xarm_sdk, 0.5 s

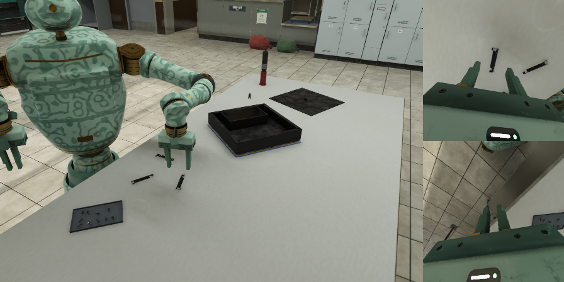R 400 -198 887, 0 0 -100, 0 100 0, 16. L 533 292 848, 0 0 -100, -54 -84 0, 56. Base. Camera 1327 91 1407, -80 32 -50, 37 93 0
right.set_servo_cartesian([400.2, -198.3, 887.1, 179.8, 0.1, 179.9])
right.set_gripper_position(126)
left.set_servo_cartesian([532.7, 291.7, 847.9, -179.9, -0.1, -32.7])
left.set_gripper_position(433)
base.move(0.0, 0.0, 0.0)

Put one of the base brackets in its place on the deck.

right.set_servo_cartesian([400.3, -198.5, 887.2, 179.9, 0.1, 179.9])
left.set_servo_cartesian([527.1, 291.8, 843.9, -180.0, -0.1, -60.6])
left.set_gripper_position(760)
base.move(0.0, -0.1, 0.0)
